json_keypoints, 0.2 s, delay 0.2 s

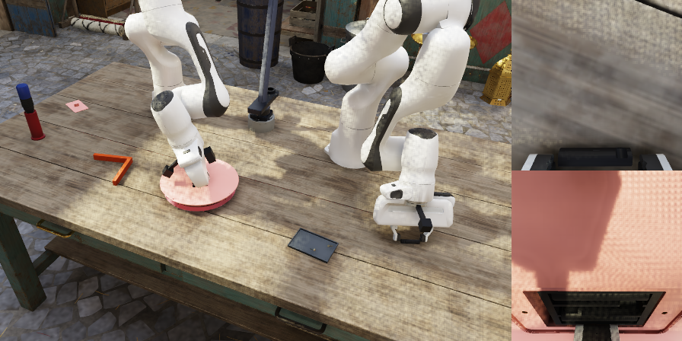R 419 -7 808, -20 30 -93, -83 -56 0, 0. L 394 600 779, 36 14 -92, 36 -93 0, 57. Camera 1332 540 1603, -74 -31 -59, -40 92 2
{"right": {"points": [442.6, -43.1, 920.3, 427.0, -1.2, 808.5, 410.3, -12.3, 808.5]}, "left": {"points": [350.3, 582.6, 889.5, 407.8, 563.9, 779.0, 380.1, 635.5, 779.1]}}

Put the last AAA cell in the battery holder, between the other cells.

{"right": {"points": [441.5, -42.4, 917.2, 425.5, -0.2, 805.5, 408.9, -11.4, 805.5]}, "left": {"points": [351.1, 584.2, 890.1, 407.0, 567.0, 779.2, 380.7, 634.8, 779.3]}}
